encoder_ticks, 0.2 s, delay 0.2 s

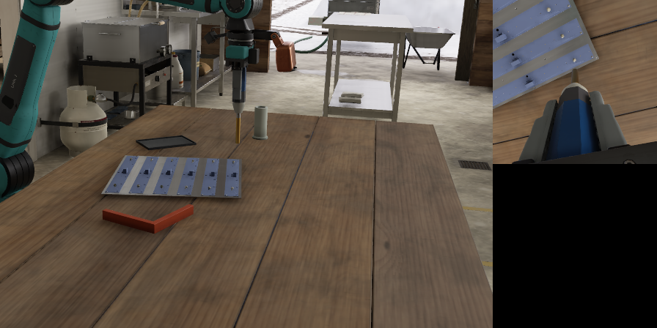R joints 23 15 81 0 83 -8, 757 -291 195, 0 0 -100, 25 97 0, 31. Base. Camera 712 -1942 502, 4 96 -29, 100 -3 3
2307,2222,2974,2048,2994,1957,31,0,0,2048

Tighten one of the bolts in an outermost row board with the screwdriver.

2308,2227,3011,2045,2951,1956,0,0,0,2048
